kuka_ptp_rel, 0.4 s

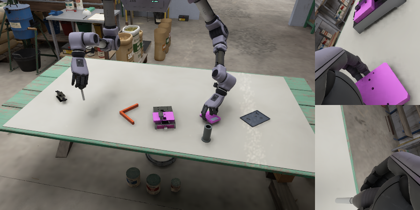R joints -4 0 122 7 -87 -44, 420 -269 228, 6 -31 -95, 77 62 -15, 24, tips 14 25 124, 22 64 125, 5 64 125, -12 59 122, -31 59 109. L joints -24 35 90 70 -39 -75, 290 421 21, 13 11 -99, -65 76 0, 64, tips 15 -8 125, 24 -87 125, 5 -88 125, -12 -41 58, -27 -38 54. Torso joints 605. Base. Camera 1364 287 827, -81 -13 -58, -17 99 1

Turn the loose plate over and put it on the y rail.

R: GRIP(9.4)
R: SET_thumb({thumb_x 0.9, thumb_y 0.0, thumb_z 0.0})
L: PTP_REL {A1 -0.35, A2 0.31, A3 0.66, A4 -0.21, A5 0.07, A6 0.66}
L: GRIP(49.5)
L: SET_ring({ring_x -0.3, ring_y -1.7, ring_z -2.5})
L: SET_little({little_x -0.1, little_y -0.2, little_z -1.3})
